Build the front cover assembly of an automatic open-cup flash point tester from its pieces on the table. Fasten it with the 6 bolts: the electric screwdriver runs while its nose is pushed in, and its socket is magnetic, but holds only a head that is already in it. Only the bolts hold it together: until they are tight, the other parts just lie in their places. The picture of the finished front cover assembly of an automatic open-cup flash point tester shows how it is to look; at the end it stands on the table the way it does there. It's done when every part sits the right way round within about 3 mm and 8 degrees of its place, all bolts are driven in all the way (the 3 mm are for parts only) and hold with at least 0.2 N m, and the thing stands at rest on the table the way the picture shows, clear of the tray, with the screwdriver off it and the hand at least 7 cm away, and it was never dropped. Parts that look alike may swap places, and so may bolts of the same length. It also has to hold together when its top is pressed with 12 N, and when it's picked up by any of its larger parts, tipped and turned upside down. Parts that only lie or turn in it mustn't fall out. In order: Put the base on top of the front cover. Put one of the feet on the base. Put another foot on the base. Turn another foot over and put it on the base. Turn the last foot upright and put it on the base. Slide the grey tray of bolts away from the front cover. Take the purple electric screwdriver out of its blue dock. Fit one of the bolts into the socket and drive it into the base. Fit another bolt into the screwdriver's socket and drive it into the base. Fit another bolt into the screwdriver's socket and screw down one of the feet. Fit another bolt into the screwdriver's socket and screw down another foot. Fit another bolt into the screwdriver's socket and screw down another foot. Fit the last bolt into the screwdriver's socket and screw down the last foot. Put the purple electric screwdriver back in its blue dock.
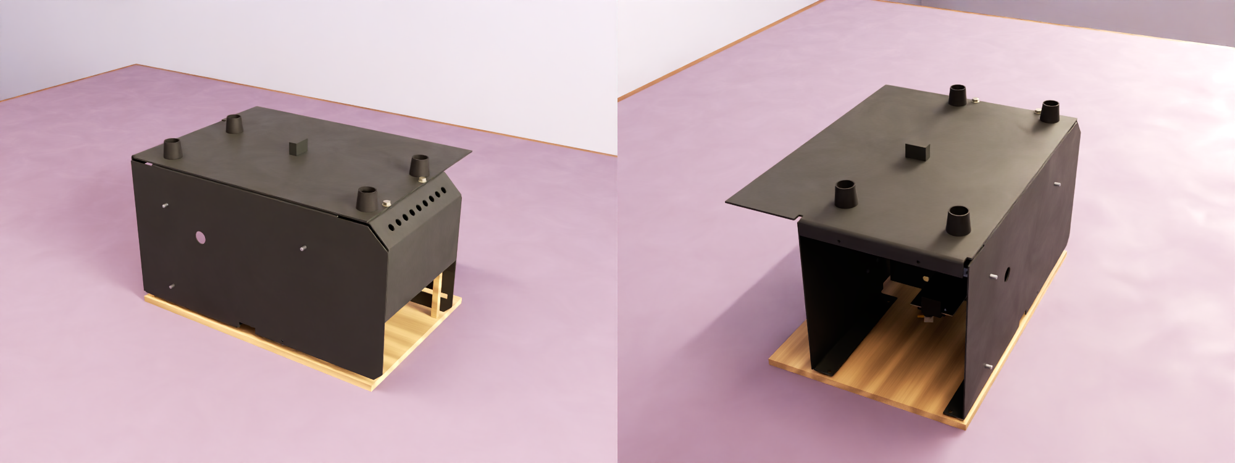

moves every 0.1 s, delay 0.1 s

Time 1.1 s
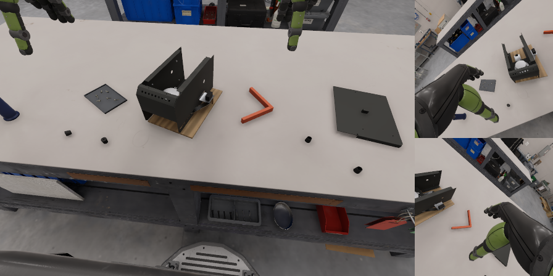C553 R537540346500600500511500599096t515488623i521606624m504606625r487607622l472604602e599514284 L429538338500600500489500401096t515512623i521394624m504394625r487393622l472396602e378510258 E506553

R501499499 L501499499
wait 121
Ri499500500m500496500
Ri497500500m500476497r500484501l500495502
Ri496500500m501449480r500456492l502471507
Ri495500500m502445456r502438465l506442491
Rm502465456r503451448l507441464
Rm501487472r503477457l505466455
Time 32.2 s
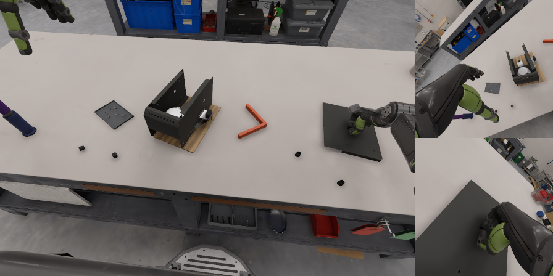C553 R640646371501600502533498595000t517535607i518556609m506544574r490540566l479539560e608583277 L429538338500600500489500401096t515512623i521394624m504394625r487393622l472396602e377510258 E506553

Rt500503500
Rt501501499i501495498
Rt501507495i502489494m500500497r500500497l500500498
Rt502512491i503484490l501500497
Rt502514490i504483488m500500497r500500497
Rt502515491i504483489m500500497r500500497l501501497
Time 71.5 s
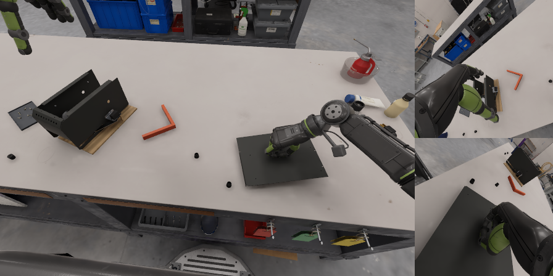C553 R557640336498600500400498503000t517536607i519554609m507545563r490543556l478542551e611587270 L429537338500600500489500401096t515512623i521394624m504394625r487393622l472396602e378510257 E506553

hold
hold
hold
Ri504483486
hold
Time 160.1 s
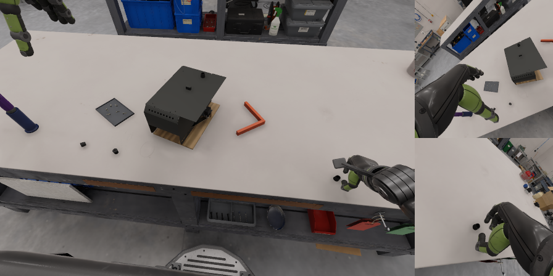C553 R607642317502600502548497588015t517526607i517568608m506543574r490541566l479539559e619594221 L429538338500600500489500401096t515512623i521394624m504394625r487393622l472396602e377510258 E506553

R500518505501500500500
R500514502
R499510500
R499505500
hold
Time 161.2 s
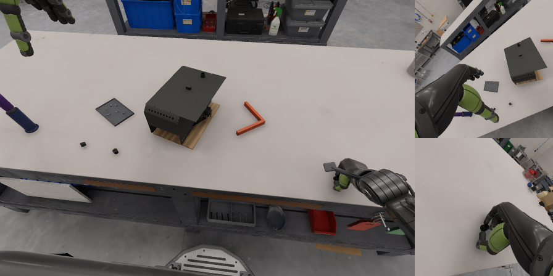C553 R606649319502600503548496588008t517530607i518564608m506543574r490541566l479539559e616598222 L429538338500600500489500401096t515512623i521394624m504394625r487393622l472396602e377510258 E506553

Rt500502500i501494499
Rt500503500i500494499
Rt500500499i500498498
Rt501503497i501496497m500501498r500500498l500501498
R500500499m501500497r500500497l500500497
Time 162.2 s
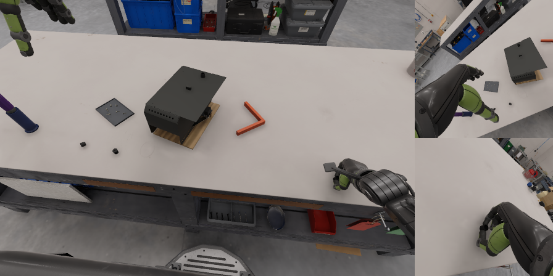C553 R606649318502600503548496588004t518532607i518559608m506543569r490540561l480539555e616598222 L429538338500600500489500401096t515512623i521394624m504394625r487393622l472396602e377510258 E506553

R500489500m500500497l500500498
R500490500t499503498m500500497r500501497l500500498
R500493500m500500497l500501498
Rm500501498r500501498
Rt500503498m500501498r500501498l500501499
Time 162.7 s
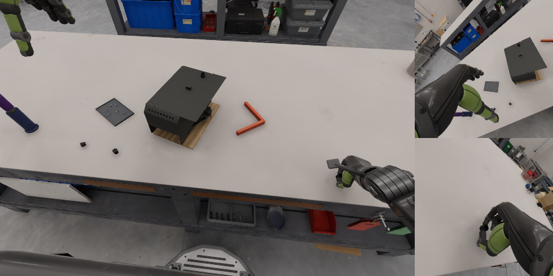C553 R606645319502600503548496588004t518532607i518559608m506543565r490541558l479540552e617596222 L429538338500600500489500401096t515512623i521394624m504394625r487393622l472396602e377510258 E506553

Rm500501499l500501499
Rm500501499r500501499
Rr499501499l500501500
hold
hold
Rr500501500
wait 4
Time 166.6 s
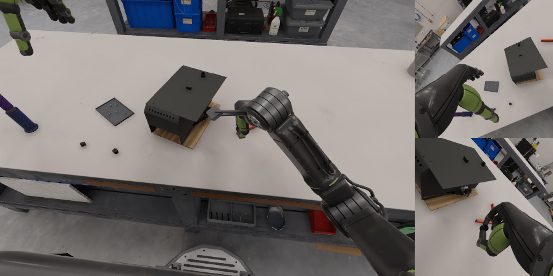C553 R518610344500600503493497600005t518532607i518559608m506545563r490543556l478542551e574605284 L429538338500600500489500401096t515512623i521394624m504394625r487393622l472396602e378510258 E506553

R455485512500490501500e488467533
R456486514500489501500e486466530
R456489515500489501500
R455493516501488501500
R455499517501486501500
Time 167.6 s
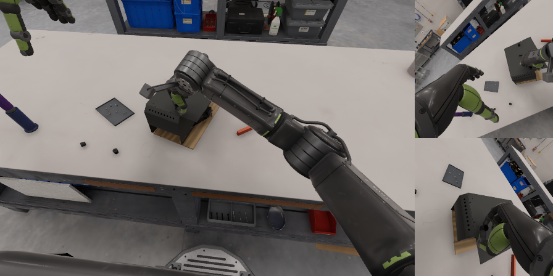C553 R476607361500600503452498588005t518532607i518559608m506545563r490543556l478542551e553582302 L430538338500600500489500401096t515512623i521394624m504394625r487393622l472396602e378510257 E506553

R500499499
hold
R501499499
hold
hold
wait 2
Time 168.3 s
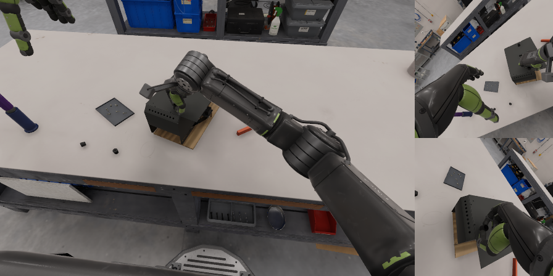C553 R475607361498600503451497587005t518532607i518559608m506545563r490543556l478542551e552582302 L430538338500600500489500401096t515512623i521394624m504394625r487393622l472396602e378510258 E506553

hold
hold
Rt499503497
hold
hold
Rt500503498
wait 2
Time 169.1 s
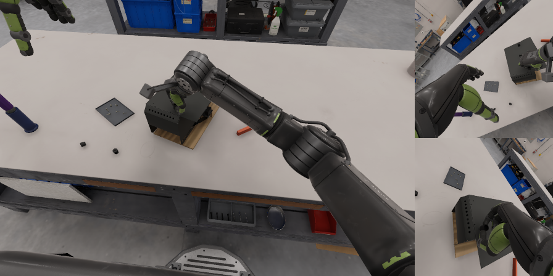C553 R475607361498600503451497587005t517533606i518559608m506545563r490543556l478542551e552582302 L430538338500600500489500401096t515512623i521394624m504394625r487393622l472396602e378510258 E506553

R500501499e500496502
R499505499
R499506500e500495502
R499505499
R500502500e501494503
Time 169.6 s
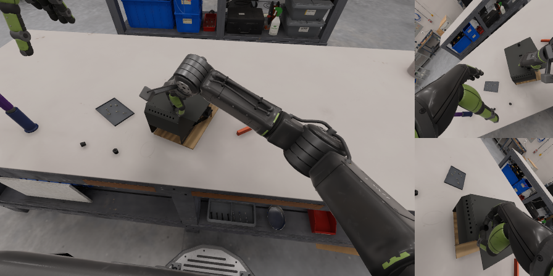C553 R474610361498600503451497587005t517533606i518559608m506545563r490543556l478542551e553580303 L430538338500600500489500401096t515512623i521394624m504394625r487393622l472396602e378510258 E506553

R501502499
Re501495502
R501500499
hold
hold
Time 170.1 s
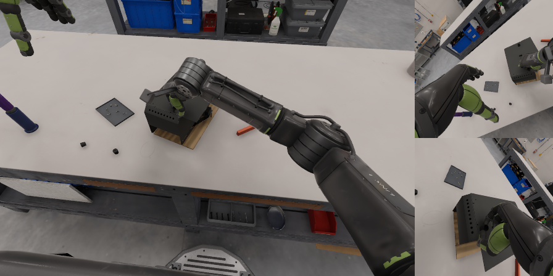C553 R474611361498600503451496587005t517533606i518559608m506545563r490543556l478542551e554579304 L430538338500600500489500401096t515512623i521394624m504394625r487393622l472396602e378510258 E506553

hold
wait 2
R500498498
Re500495502
R501498498
Re501493503
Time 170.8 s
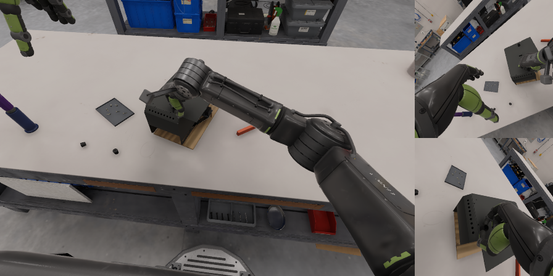C553 R474611361498600503451496587005t517533606i518559608m506545563r490543556l478542551e554578304 L430538338500600500489500401096t515512623i521394624m504394625r487393622l472396602e378510258 E506553

R501500498t500502499i501497499
Rt501500500i500499500
Rt500497501i500502500
Rt500495501i499504500
Rt499493500i499509499m500499503r500499502l500499501
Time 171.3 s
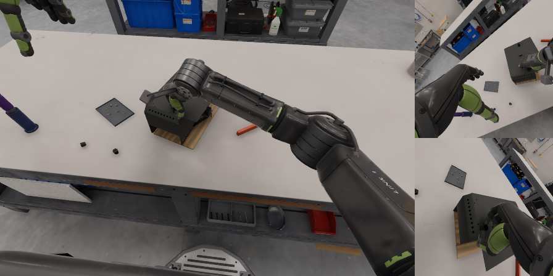C553 R474611361498600503451497587008t518530607i518561609m506545563r490543556l478542551e555576304 L430538338500600500489500401096t515512623i521394624m504394625r487393622l472396602e378510258 E506553

R501498499m500499506r500500504l500500503
Rt500498499i500504499r500499504l501498504
Ri500501500m500500506r500497504l501498506
R501494499i500499500m500500506r500497504
R502487498r500499504l500499504
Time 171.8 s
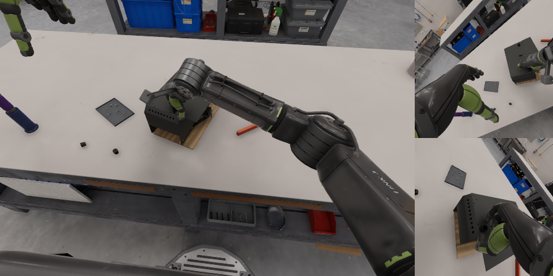C553 R474610361498600503451497587015t517526606i518568608m506544571r490540562l479539557e555576304 L430538338500600500489500401096t515512623i521394624m504394625r487393622l472396602e378510258 E506553

R505481498r500501503
R510479498500500499500r500500502
R510483498r500500502
R506491498
Rm500500501
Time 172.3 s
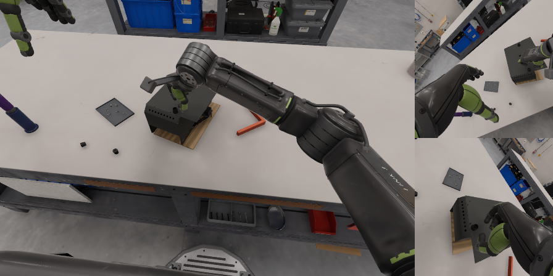C553 R477602360499600503451497587015t517526606i518567608m506544574r490540566l479539559e558572306 L430538338500600500489500401096t515512623i521394624m504394625r487393622l472396602e378510258 E506553

hold
hold
hold
R501499499
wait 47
Li499500500m500508500r500503501
Li497500500m500530494r500525500l501510505
Li495500500m501553474r501555484l504540505
Li495500500m502552453r502560458l507562484
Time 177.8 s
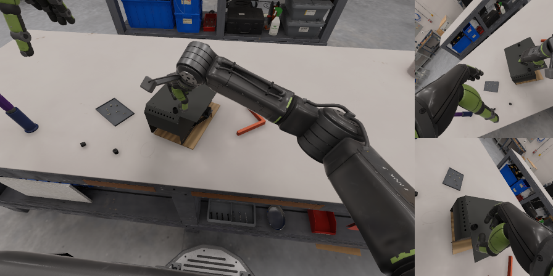C553 R477602360499600503451497587015t517526606i518567608m506544574r490540566l479539559e558572306 L429538338500600500489500401093t515512623i519394624m504414623r487408623l472401605e378510257 E506553

Lm502531457r502539446l506553457
Lm501510474l503525454
Ll500503473
Lr501500496l500499491
Ll500499497
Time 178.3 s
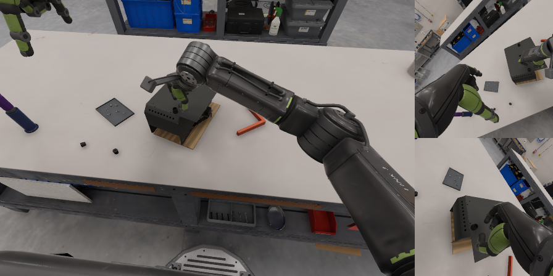C553 R477602360499600503451497587015t517526606i518567608m506544574r490540566l479539559e558572306 L429538338500600500489500401072t515512623i515395624m506456575r490460568l478461563e378510258 E506553

Lr500500499l501500498
hold
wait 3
B501503500
B503511500
B505521500
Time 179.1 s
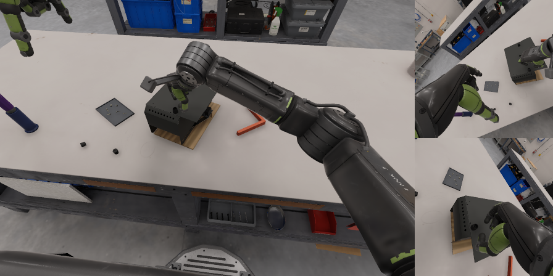C553 R477602361499600503451497587015t517526606i518567608m506544574r490540566l479539559e556572306 L429538338500600500489500401072t515512623i515395624m506456575r490460566l479461560e376510258 E506553

B507531500
B509539500
B511545501
B513550501
B513553500
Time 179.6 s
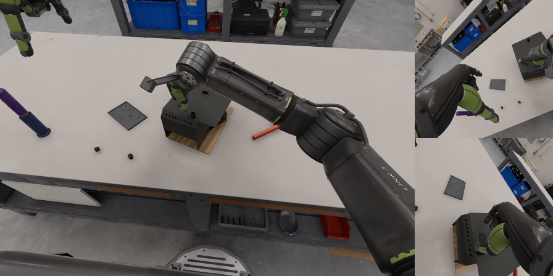C553 R477602361499600503451497587015t517526606i518567608m506544574r490540566l479539559e557572306 L429538338500600500489500401072t515512623i515395624m506456575r490460566l479461560e378510258 E506553

B513553500
B513552500
B512550500
B511545500
B509538501
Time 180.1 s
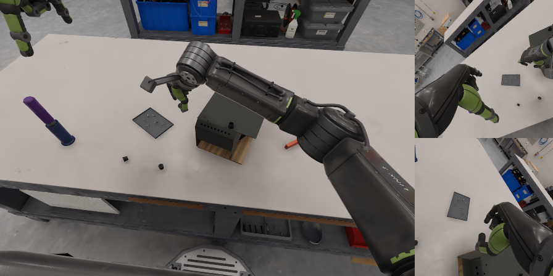C553 R477602360499600503451497587015t517526606i518567608m506544574r490540566l479539559e558572305 L430538338500600500489500401072t515512623i515395624m506456575r490460566l479461560e379510257 E506553

B508530501
B505520500
B503511500
hold
hold
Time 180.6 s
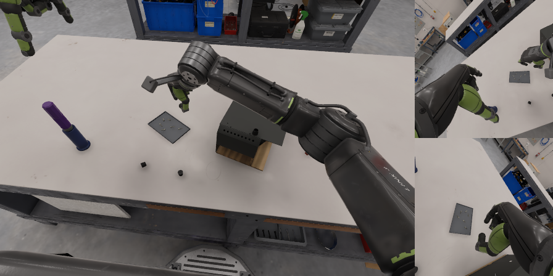C553 R478602360499600503451497587015t517526606i518567608m506544574r490540566l479539559e560573305 L430538338500600500489500401072t515512623i515395624m506456575r490460566l479461560e380509257 E506553

hold
hold
hold
hold
hold
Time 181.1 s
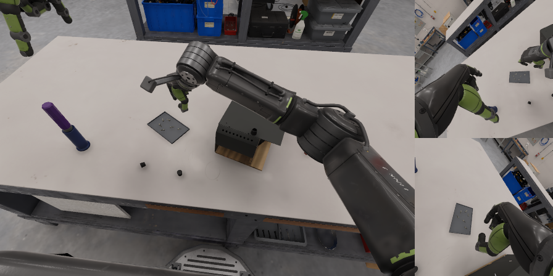C553 R477602360499600503451497587015t517526606i518567608m506544574r490540566l479539559e558572306 L429538338500600500489500401072t515512623i515395624m506456575r490460566l479461560e378510257 E506553

hold
hold
hold
hold
hold
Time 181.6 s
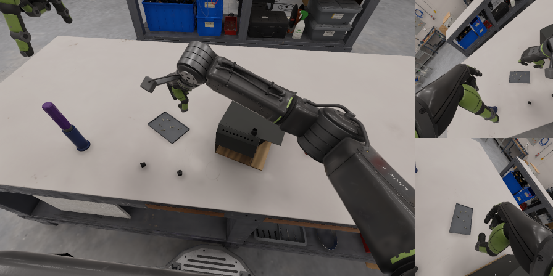C553 R477602360499600503451497587015t517526606i518567608m506544574r490540566l479539559e558572306 L429538338500600500489500401072t515512623i515395624m506456575r490460566l479461560e378510258 E506553

hold
hold
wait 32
L499499498
L497499498500499500500
L494499497500498500500
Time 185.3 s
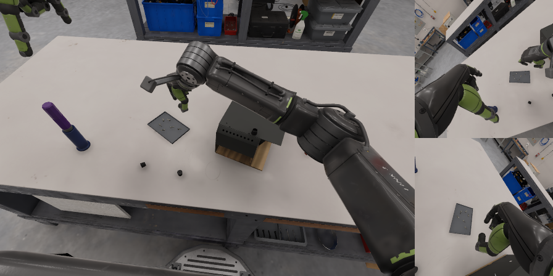C553 R477602360499600503451497587015t517526606i518567608m506544574r490540566l479539559e558572306 L429538338500600500489500401072t515512623i515395624m506456575r490460566l479461560e378511257 E506553

L491500496500497499500e496505493
L487501494500496499500
L485502493501495499500e493509490
L484503493500495499500
L483504492500495498500e492512489
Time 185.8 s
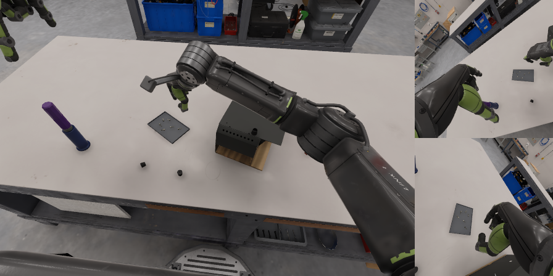C553 R477602360499600503451497587015t517526606i518567608m506544574r490540566l479539559e558573306 L422539336502600501496501400072t515512623i515395624m506456575r490460566l479461560e375514254 E506553

L482506492500494497500
L482507491499494497500e492516489
L483509491499495497500e493516490
L486511491499495497500e492520492
L489513492499495496500e492523495
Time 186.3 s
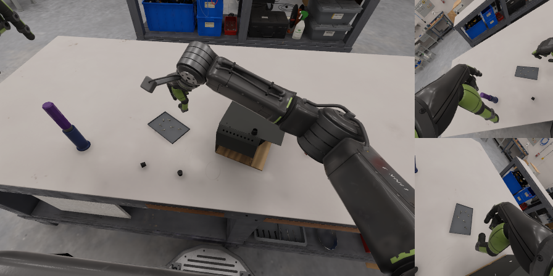C553 R477602360499600503451497587015t517526606i518567608m506544574r490540566l479539559e558573306 L412544332508600500506500400072t515512623i515395624m506456575r490460566l479461560e371522248 E506553

L492515493498497496500e493524497
L495515494498498496500e494524500
L499516496498499496500
L504515497498500497500e496525507
L509515498498501498500e498525511
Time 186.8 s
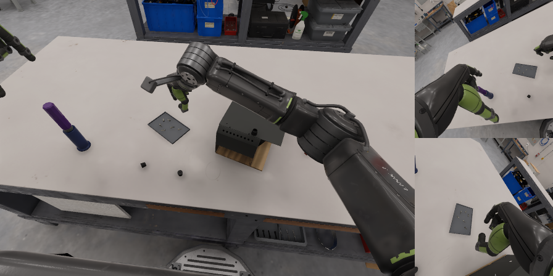C553 R477602360499600503451497587015t517526606i518567608m506544574r490540566l479539559e558573306 L409554329517599498511496401072t515512623i515395624m506456575r490460566l479461560e367536247 E506553

L513514500498502498500e499523514
L517512502499503498500e500521517
L520509503499505500500e502517520
L523508503499506501500e503513523
Re498500500 L525505504500506502500e505508523
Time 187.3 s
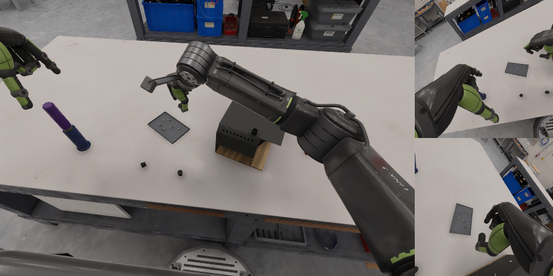C553 R477604360499600503451497587015t517526606i518567608m506544574r490540566l479539559e558573305 L418563330519598494504493400072t515512623i515395624m506456575r490460566l479461560e367551258 E506553

L526503504500506504500e506505524
L529498503501507506500e508501529
Re498500502 L528495503502507506500e508495525
L524498501502506507500e508494521
Re498504502 L523493500503506508500e509491523
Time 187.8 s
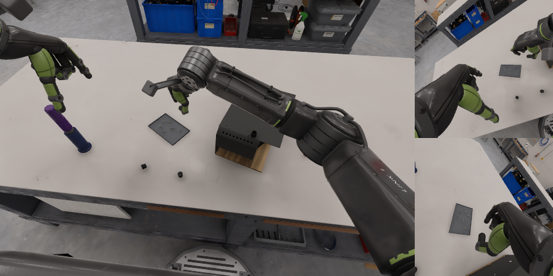C553 R477605360499600502451498587015t517526606i518567608m506544574r490540566l479539559e558574305 L431564332508599494493494400072t515512623i515395624m506456575r490460566l479461560e371552272 E506553

L522491500503505508500e509486520
L519493499503504509500e510487519
L517491500503504509500e509484515
L514493499503504509500e509485512
L512491498504503508500e508485511
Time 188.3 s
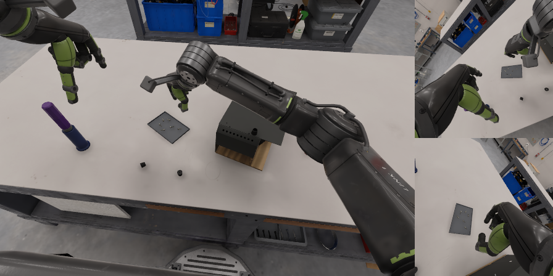C553 R477601360499600503451497587015t517526606i517567608m506544574r490540566l479539559e557572305 L439558333493600499486498401072t515512623i515395624m506456575r490460566l479461560e376542280 E506553

L510491498504502508500e507484509
L508494499503501507500
L507494499503501506500e506489505
L505494498503501506500
L504494498502501505500e504490502
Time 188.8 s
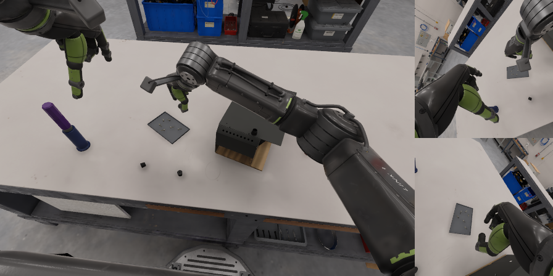C553 R477602360499600503451497587015t517526606i517567608m506544574r490540566l479539559e557573305 L443555333479598506482502402072t515512623i515395624m506456575r490460566l479461560e380535285 E506553

L503495498502501503500
L503497499501500502500
L502498499
L501499499500500501500
hold
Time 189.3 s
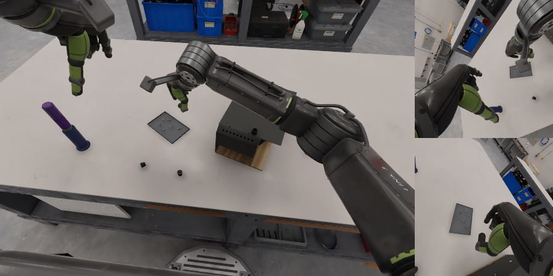C553 R477602360499600503451497587015t517526606i518567608m506544574r490540566l479539559e557573305 L444554333474596508482503402072t515512623i515395624m506456575r490460566l479461560e382532286 E506553

hold
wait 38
R506498497 L502504498500501499500t500490501i500516501
R516496493 L505515497499503497500t500488501i500517498
R528494489500501500500 L509527497497506494500t500487501i500515496
R539491485500502500500 L512538496496509492500t500490497i501514483e488518488
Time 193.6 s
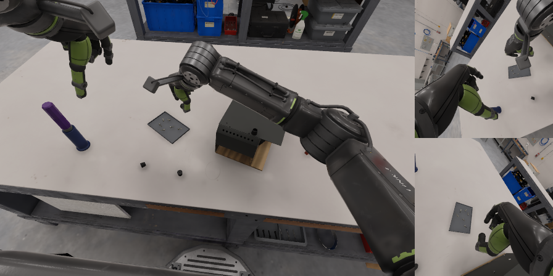C553 R482601358499600503451497587015t517526606i518567608m506544574r490540566l479539559e564574304 L445559333478597507479502402054t515502624i515411624m506456575r490460566l479461560e380536285 E506553

R546489483500502500500 L514545495496510490500t500489491i501512485
R546489482500502500500 L514547495496510490500t501487483i501510489
R545491482499502500500 L513548496495510490500t501490485i501509497
R546490482499502500500e540497485 L514548497495510489500t501489490i501505499
R547490482 L514549497496510489500t501490497i501505500
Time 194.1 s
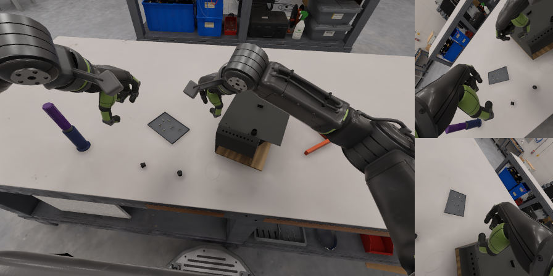C553 R505597350499600503455496589015t517526606i518567608m506544574r490540566l479539559e587575297 L453585331496600500461499408027t516484608i517428608m506456575r490460566l479461560e374548278 E506553

R547490482500502500500 L514548497496510490500t499498499i500503499m500500499
R547490482500502500500 L513547497495510490500t500496499i501508498m500500497r500500498l500500498
R548490483499502500500 L514548497495511489500t500491497i502513495r500500497l500500497e501512500
R547489483499502500500 L514549497496511489500t502485495i503515493m500500497r500500497l501500497
R546489483 L514551497496510490500t500500501i499495502m500500502r500500502l500500501
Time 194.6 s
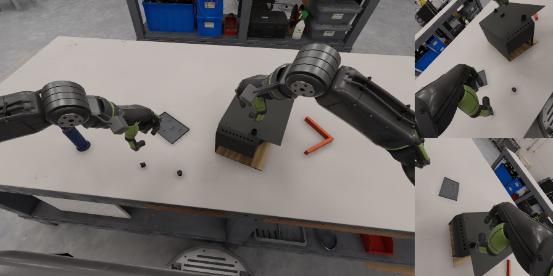C553 R531592340499600504459496591015t517526606i517567608m506544574r490540566l479539559e608573283 L461613329515598489443500418010t517473605i519440604m506456572r490460564l479461558e374557277 E506553

R541492484500501499500 L515551497496509491500t500504502r500500502
R532493488500502499500 L516548497496509491500e512518517
R521496492 L515541497497507493500r500500501
R509498496 L514530496499503496500
L511518495
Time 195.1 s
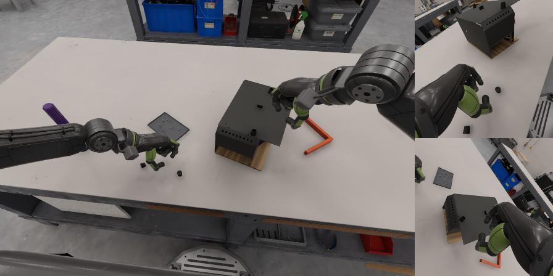C553 R547589334499600504461496592015t517526606i518567608m506544574r490540566l479539559e617570272 L468636328526594479431503427015t517474606i517432607m506456574r490460565l478461559e378564284 E506553

R500499499 L505507496
hold
L500499499
hold
hold
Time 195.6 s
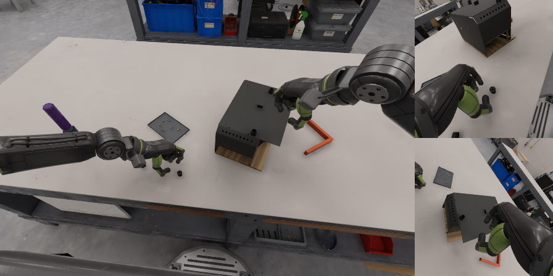C553 R548589334500600503461497592015t517526606i518567608m506544574r490540566l479539559e618570271 L471641327528594479431504428015t517474606i517432608m506456574r490460566l478461559e380567285 E506553

hold
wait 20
L503501497
L510507492
L513512490500500501500
L508514493
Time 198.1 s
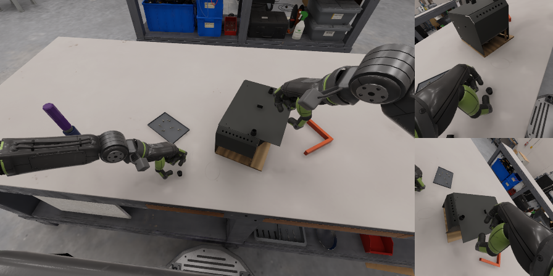C553 R548589334500600503461497592015t517526606i518567608m506544574r490540566l479539559e618570271 L474644325527594479431504428015t517474606i517432608m506456574r490460566l478461559e381569286 E506553

L503513497
L501510499
L500506499
L500502499
hold
